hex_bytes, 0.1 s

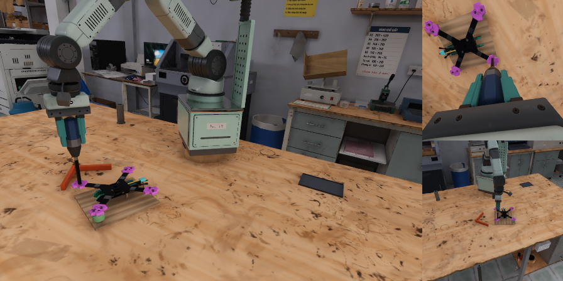R -355 268 618, 0 100 1, -80 0 -60, 34. Camera 1220, 3 37 93, 100 -7 0

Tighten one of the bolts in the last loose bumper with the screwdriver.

800800800800800800BE9
